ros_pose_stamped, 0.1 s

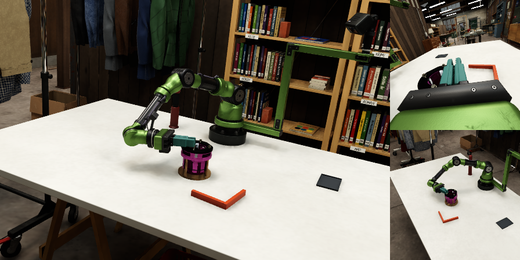R 467 46 134, -25 97 7, 97 25 0, 7. Camera 1676 620 633, -86 -40 -32, -45 89 9
pose: {position: {x: 0.4673, y: 0.0461, z: 0.1345}, orientation: {x: -0.418, y: -0.540, z: -0.449, w: 0.576}}
gripper: {position: 0.0072}

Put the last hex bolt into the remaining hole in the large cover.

pose: {position: {x: 0.4673, y: 0.0461, z: 0.1318}, orientation: {x: -0.418, y: -0.540, z: -0.449, w: 0.576}}
gripper: {position: 0.0002}
